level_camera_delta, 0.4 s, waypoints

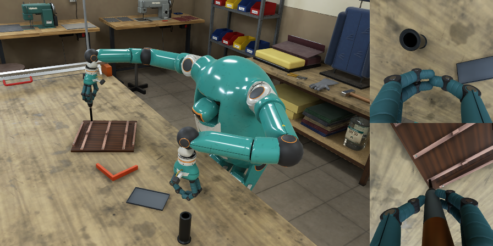R -468 741 1636, -11 99 -2, -35 -5 -93, 19, tips 0 -18 143, 12 15 145, -12 20 145. L 34 766 908, 0 100 0, -86 0 51, 0, tips 0 5 129, 12 -3 130, -12 -4 130. Base. Camera 890, 2 47 88, 100 -5 0

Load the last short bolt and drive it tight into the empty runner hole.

R500515500500500499485t500527486i500480491m500477491 L498500500500500500500t500499500i500500500m500501499 B500500500
